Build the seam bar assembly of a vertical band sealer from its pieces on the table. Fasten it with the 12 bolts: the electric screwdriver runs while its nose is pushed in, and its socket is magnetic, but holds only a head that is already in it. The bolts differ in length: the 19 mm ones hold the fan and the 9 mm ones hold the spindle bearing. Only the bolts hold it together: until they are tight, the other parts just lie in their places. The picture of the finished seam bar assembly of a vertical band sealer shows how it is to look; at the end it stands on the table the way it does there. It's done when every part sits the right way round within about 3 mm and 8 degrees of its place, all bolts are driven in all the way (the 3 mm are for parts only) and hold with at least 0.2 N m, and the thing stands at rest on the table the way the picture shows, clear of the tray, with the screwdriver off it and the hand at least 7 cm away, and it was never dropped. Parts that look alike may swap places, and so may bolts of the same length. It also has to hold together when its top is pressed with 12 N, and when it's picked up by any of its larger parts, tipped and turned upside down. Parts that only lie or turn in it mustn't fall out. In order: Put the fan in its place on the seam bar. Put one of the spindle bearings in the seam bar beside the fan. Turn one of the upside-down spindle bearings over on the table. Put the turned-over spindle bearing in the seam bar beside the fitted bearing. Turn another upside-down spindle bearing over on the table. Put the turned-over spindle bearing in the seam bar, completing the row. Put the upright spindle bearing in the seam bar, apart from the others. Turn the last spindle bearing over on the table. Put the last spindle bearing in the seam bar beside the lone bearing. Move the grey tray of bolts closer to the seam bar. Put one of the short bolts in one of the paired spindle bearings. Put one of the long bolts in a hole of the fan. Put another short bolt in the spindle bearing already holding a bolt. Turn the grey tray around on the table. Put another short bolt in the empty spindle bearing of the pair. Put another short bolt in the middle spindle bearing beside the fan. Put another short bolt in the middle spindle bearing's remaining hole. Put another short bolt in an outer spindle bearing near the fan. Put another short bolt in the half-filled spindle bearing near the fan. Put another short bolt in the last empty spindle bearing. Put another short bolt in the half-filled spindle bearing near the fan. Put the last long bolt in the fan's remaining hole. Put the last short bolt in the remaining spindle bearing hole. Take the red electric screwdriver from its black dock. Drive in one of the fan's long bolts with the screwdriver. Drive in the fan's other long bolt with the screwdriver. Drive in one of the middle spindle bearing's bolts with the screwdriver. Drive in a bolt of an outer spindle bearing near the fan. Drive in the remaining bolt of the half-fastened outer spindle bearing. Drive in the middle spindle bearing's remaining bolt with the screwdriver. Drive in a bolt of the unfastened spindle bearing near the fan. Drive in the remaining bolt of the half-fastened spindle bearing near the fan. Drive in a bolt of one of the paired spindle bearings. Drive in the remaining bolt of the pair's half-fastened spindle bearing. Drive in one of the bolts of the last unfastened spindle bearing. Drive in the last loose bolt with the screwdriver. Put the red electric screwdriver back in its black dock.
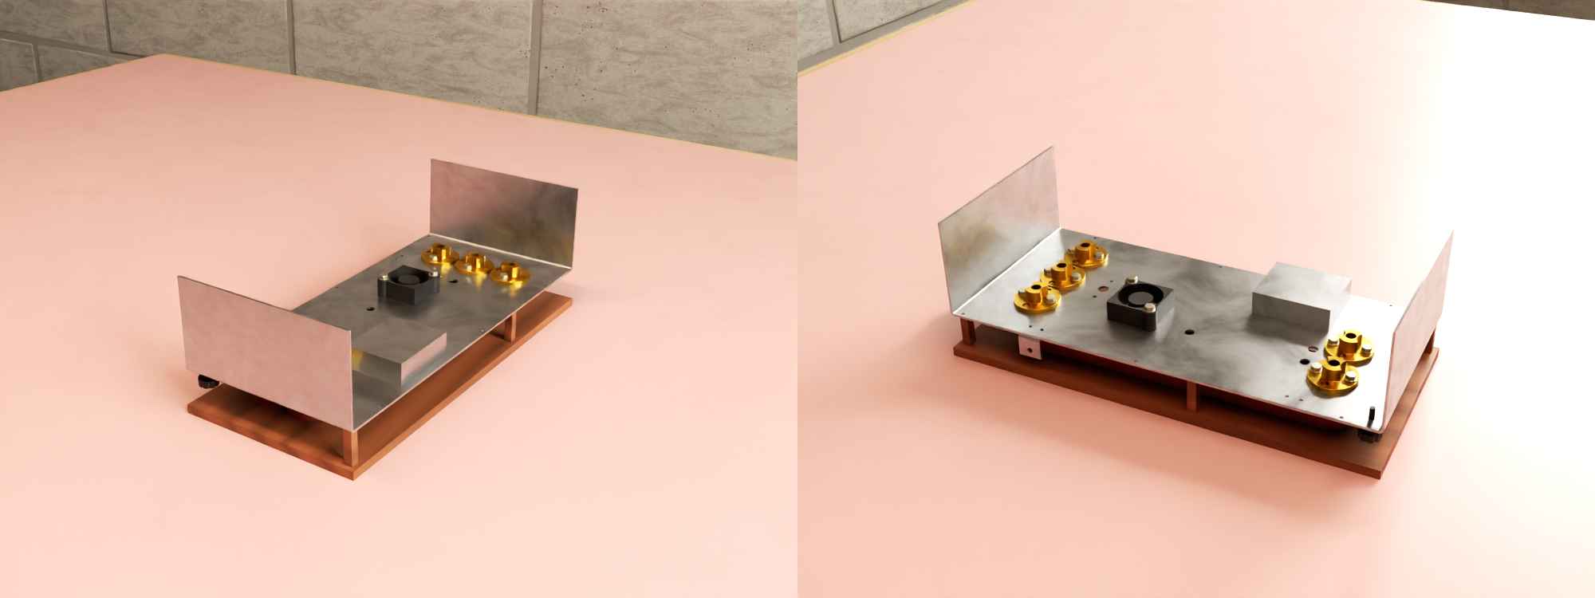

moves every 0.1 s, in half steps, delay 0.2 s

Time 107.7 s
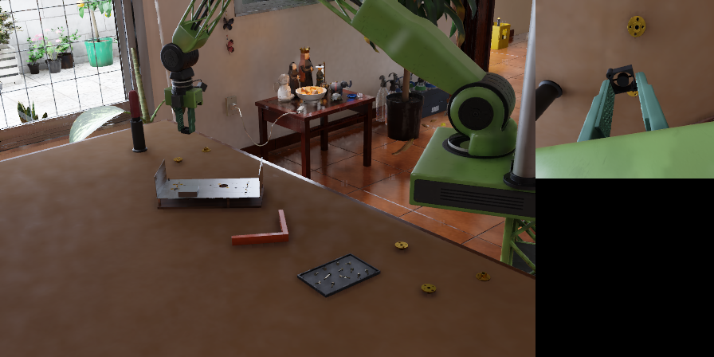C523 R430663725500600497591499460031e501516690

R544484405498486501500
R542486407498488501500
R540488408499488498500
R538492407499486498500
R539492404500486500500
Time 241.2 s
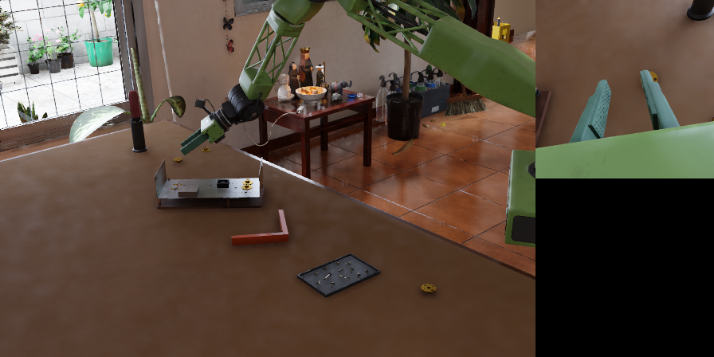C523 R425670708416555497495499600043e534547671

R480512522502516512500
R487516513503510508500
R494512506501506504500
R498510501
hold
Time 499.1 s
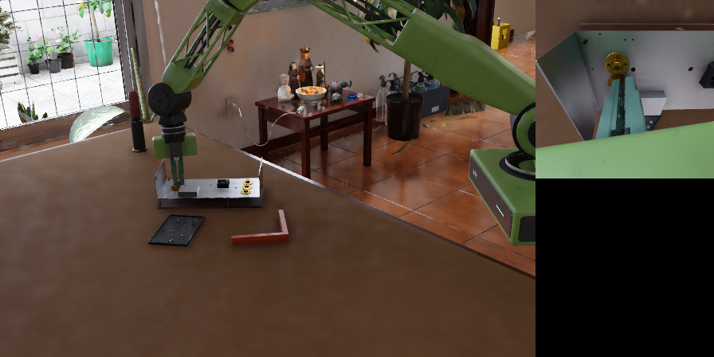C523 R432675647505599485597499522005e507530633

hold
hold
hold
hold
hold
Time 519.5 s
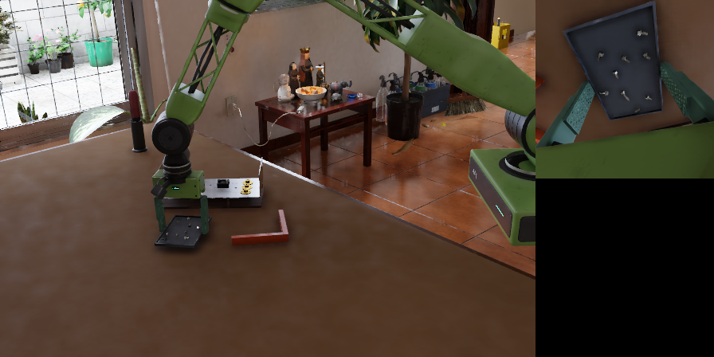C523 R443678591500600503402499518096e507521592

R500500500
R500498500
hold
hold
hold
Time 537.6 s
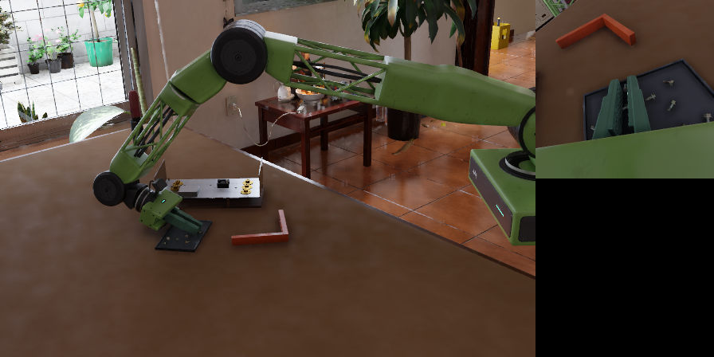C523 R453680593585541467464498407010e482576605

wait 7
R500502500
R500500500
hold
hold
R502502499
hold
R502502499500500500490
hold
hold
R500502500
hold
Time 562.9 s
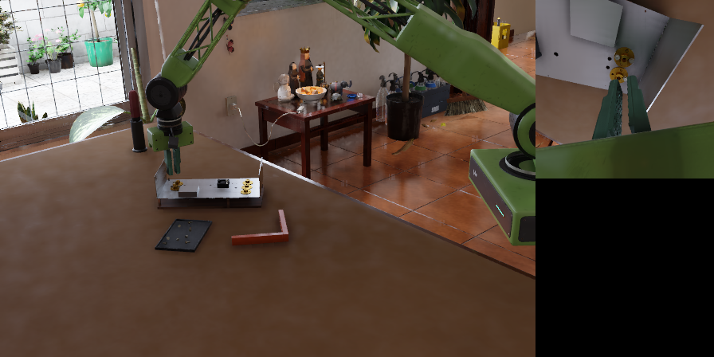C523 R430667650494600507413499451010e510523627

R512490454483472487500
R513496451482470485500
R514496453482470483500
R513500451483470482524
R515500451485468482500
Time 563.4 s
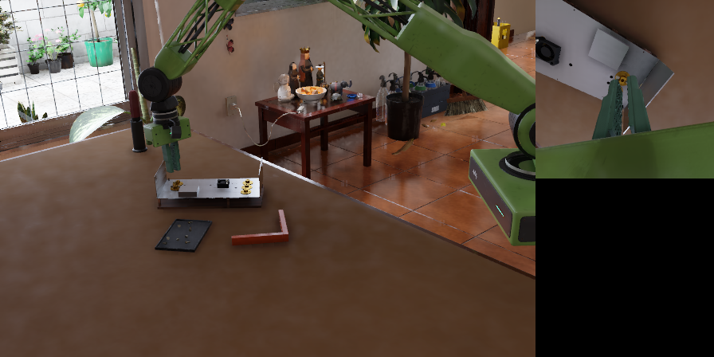C523 R432662640504600493426498432010e510523625

R517502450485468480500
R514504453487470479500
R514504455488470479500
R515500452488470479500
R516502454490470478500
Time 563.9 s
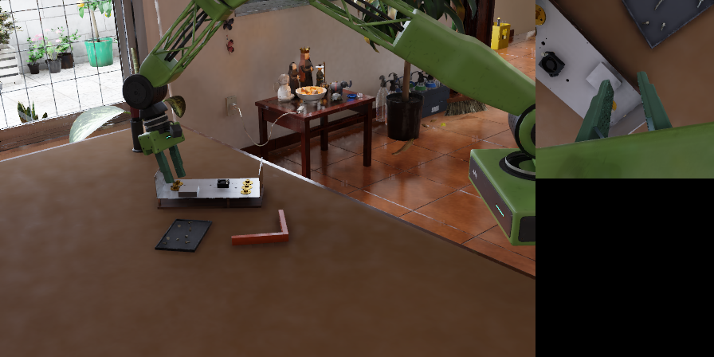C523 R436662626526595483451499413034e503531619

R515504457492470477500
R512506456492470477500
R512510456494470477500
R513508458497470478500
R512508456497470478500
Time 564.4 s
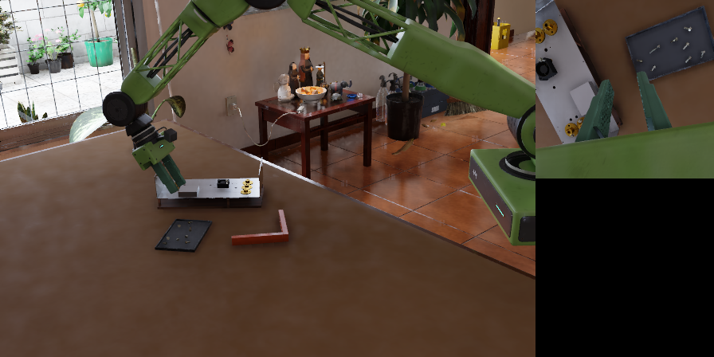C523 R439663614549586486477498403034e496541609

R513508458499470477500
R511510458500470477500
R511508458500470477500
R511510458502470476500
R511512458504470475500
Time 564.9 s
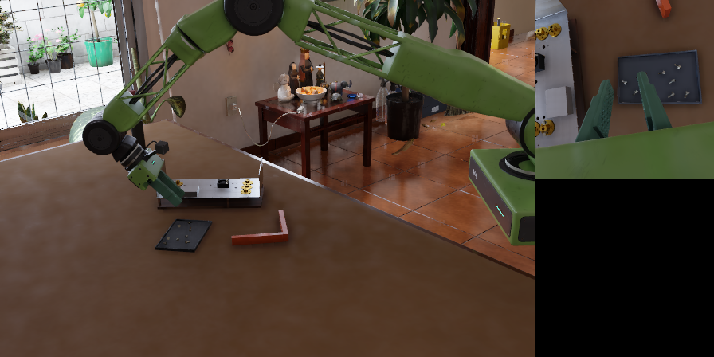C523 R441665602567574501504498400034e490552596

R511514458505470477500
R511512458505470477500
R511514458507470478500
R508518461509470478500
R509518465510472480500
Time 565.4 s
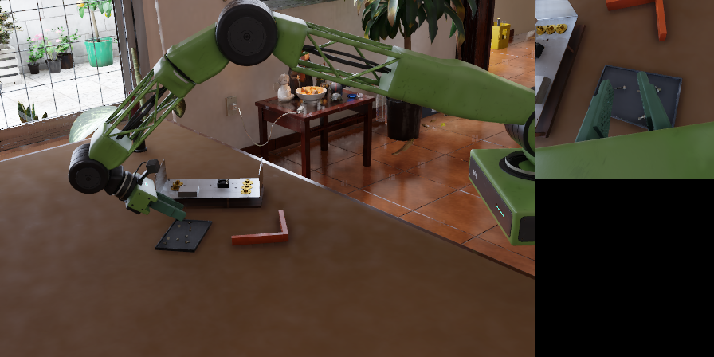C523 R444668592577560521528498404034e486562583

R506520468509474482500
R504518475508478487500
R502514482507484489500
R502510489
R502508493501496497500
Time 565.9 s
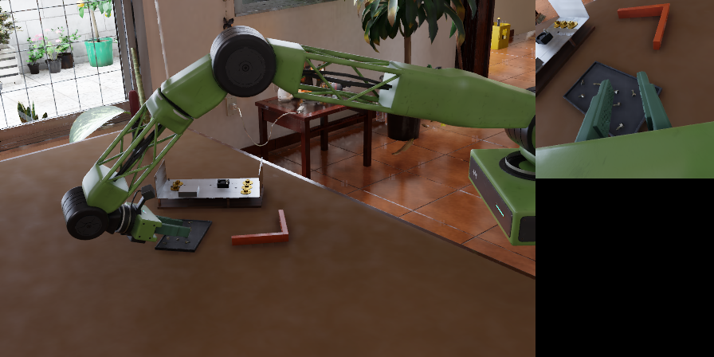C523 R445674582578543546552499414034e484575565

hold
hold
hold
hold
hold
hold
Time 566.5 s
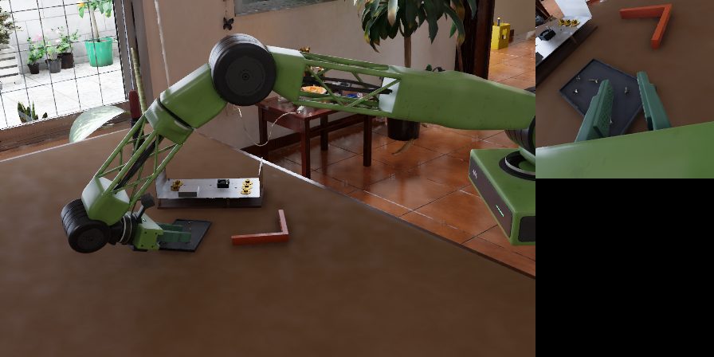C523 R446675581577541549554498416034e484576564

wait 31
R500500500500500500476
R501502502
R503504501
R503506503500498500500
R501508504
R502508506
R504508505
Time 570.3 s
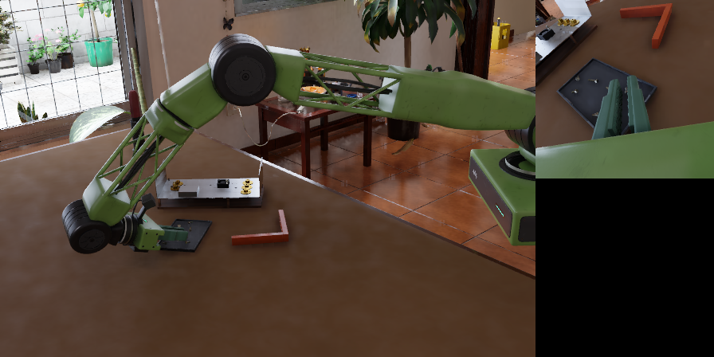C523 R446676581577541549555498416010e484576564

R503508503500498500500
R502510499
R502510499
R501510502
R501508502
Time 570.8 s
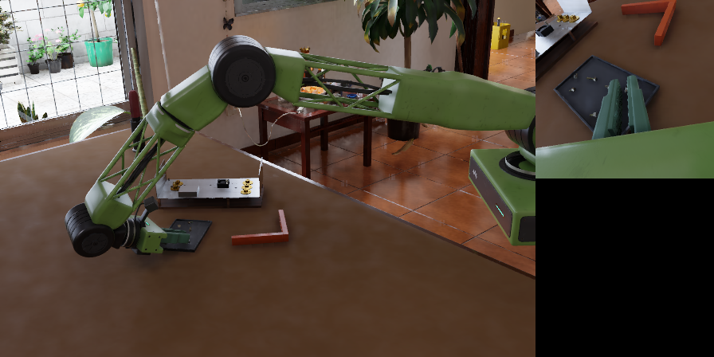C523 R447678582576541550555498417010e484577564

R501506502
R501502502
R501504502500500500490
hold
hold
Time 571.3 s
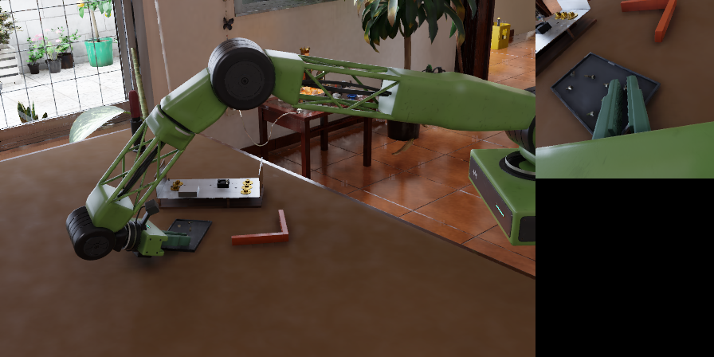C523 R447680583576541550555498417008e484578564

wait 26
R500502500
R500498500
R501492497
R501486497
R501474502
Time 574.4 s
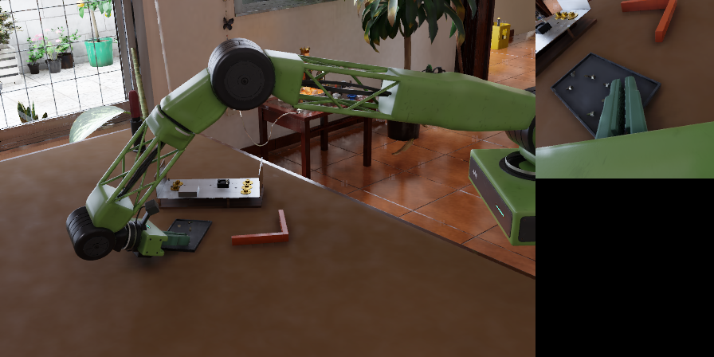C523 R447680583576541550555498417005e484578564

R502466506499498503500
R506460513494496506500
R510460522491494511500
R516464535489490517500
R521470542484486520500
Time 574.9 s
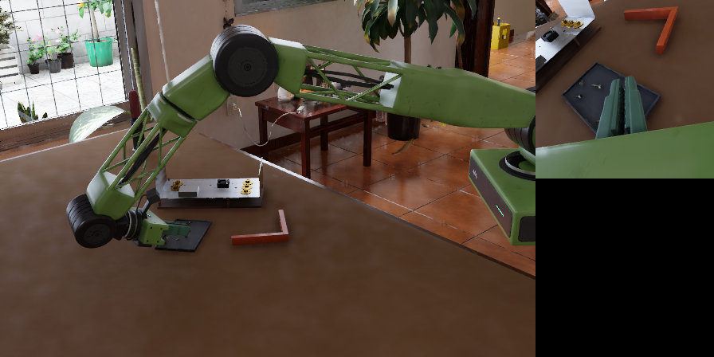C523 R448672584574544550557498418005e487565566

R523478549481484524500
R524484557479484524500
R524488559477482525500
R523490555475482525500
R523492555474482524500
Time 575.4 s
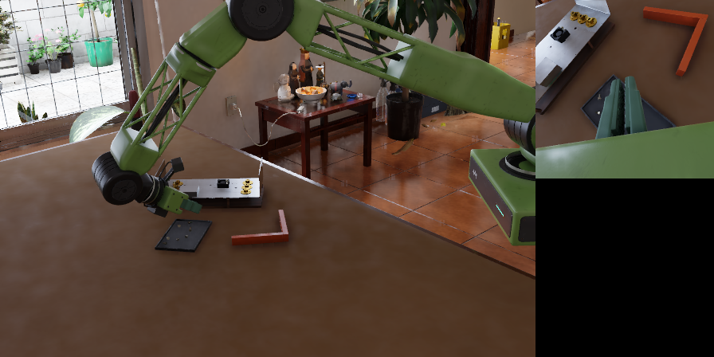C523 R454665597557565550568498426005e498538575

R524494557474484524500
R524498557474484522500
R524498557474482522500
R524502557473482520500
R525500555472482518500
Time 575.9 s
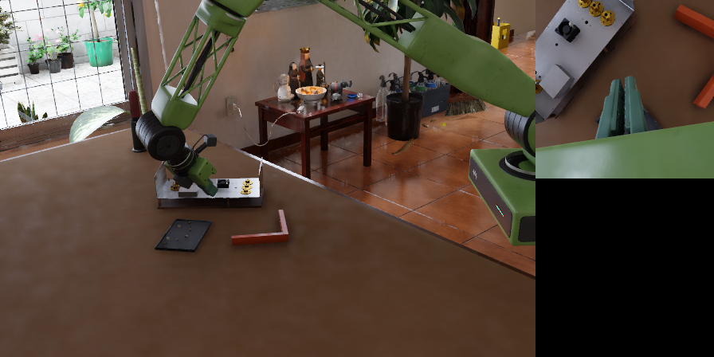C523 R461663613533586540579498439005e510517590

R525504555470484519500
R525506555470484517500
R525508555470482517500
R524510553471482514500
R523512549473484513500
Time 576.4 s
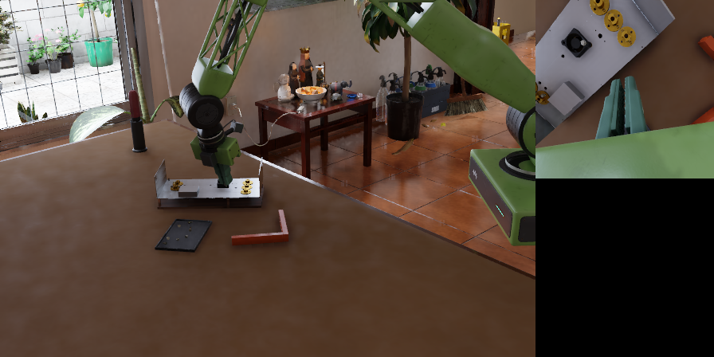C523 R469664628513597520588498453005e520506609

R521512543474486511500
R517516538477488508500
R517518537479488507500
R514520533481490506500
R508518525485492505500
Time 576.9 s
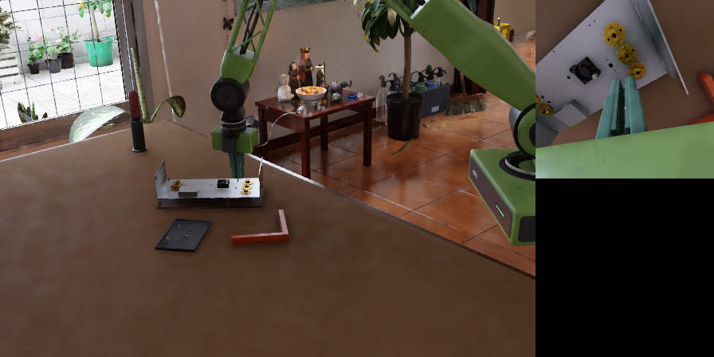C523 R474668640501600498594498466005e525504627

R505516513491496503500
R504510505
R503506501
hold
R500502500500498500500
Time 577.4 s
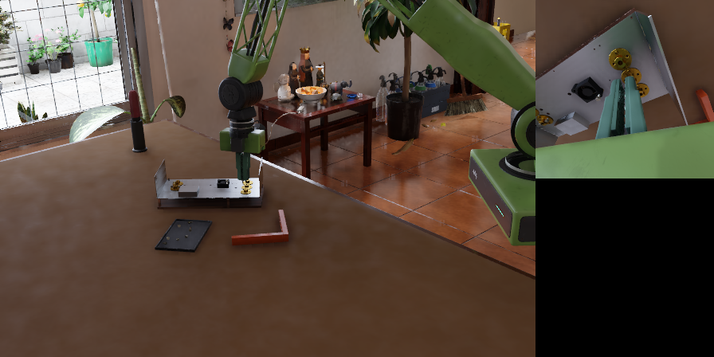C523 R476672645498599488595498470005e525507634

hold
hold
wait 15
R500502500
R498506501
R498508501
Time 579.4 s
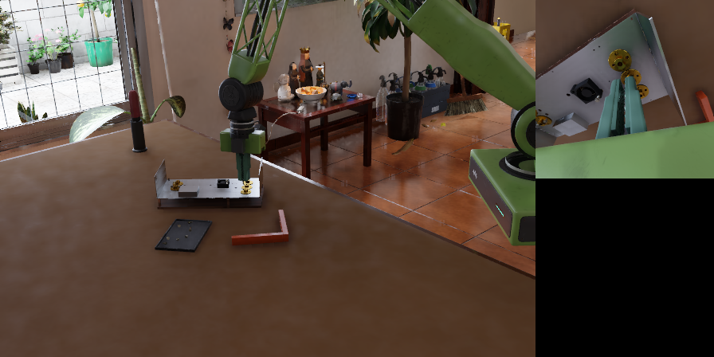C523 R476672645498599488596498471005e525507634

R500508500
R499506498
hold
R500504500
hold
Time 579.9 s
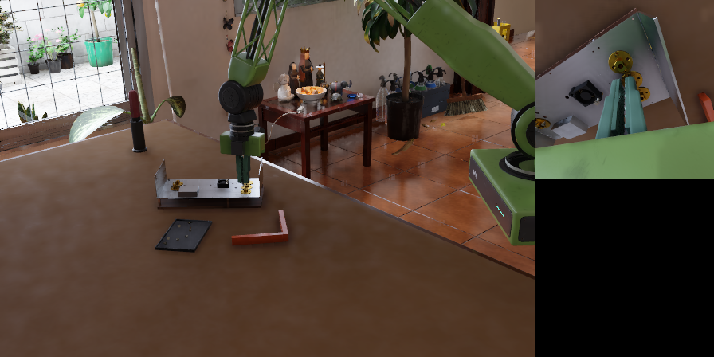C523 R476674645498599488596498471005e524508634

R500504500
hold
R498502501
hold
R500502500
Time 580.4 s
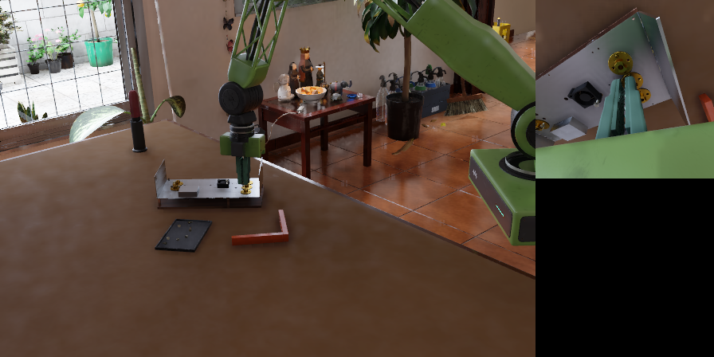C523 R476675645498599488596498471005e523509634

hold
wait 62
R500502500500500500514
R500502500500500500504
hold
R500502500
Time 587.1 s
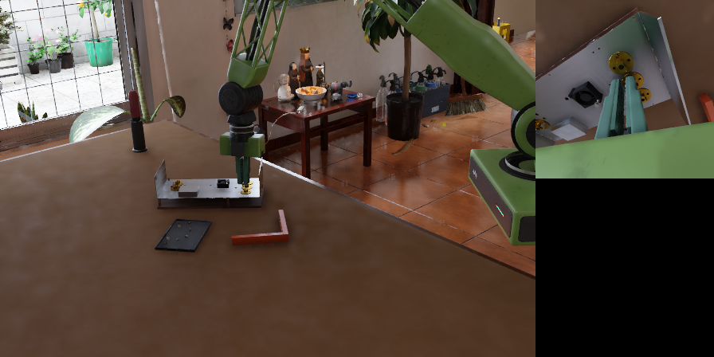C523 R476675645498599488596498471009e524509634

R499498498
R499494498
R499488496502500499500
R495484491506496500500
R490482484512494498500
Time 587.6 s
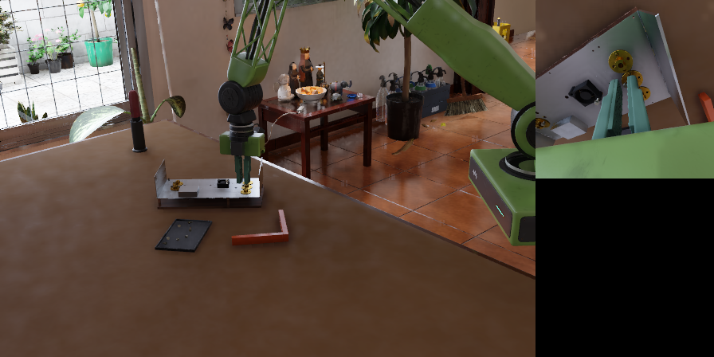C523 R476673645499599489596498471010e524508634

R485482475517490494500
R481484469521486495500
R474486462526484495500
R473488458528484495500
R470490455530484494500
